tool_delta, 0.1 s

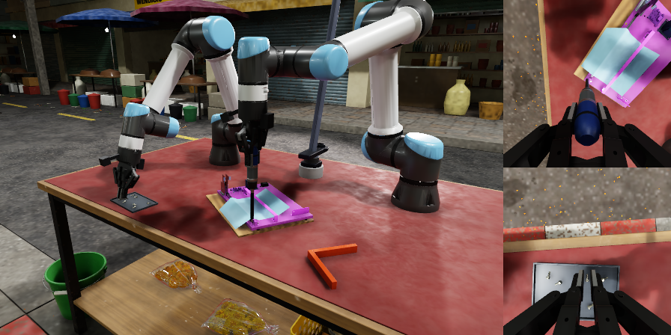R -434 438 1081, -20 95 -24, -77 0 64, 10. L 3 257 884, 0 100 0, 52 0 85, 29. Camera 482, 0 31 95, 100 0 0

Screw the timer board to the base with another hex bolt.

R499500508 L498501506500500500471
